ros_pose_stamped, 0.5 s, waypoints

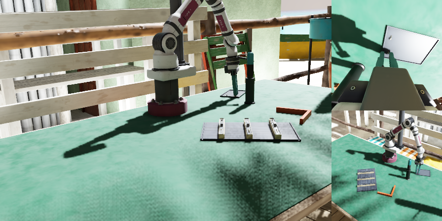R 41 380 25, 8 5 -100, -55 84 0, 14. Camera 1165 -850 396, -78 56 -26, 60 80 -5
pose: {position: {x: 0.0411, y: 0.3802, z: 0.0247}, orientation: {x: -0.286, y: 0.957, z: 0.013, w: 0.045}}
gripper: {position: 0.0139}

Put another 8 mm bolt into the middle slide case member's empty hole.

pose: {position: {x: 0.0437, y: 0.3879, z: 0.0239}, orientation: {x: -0.302, y: 0.952, z: -0.018, w: -0.054}}
gripper: {position: 0.0110}
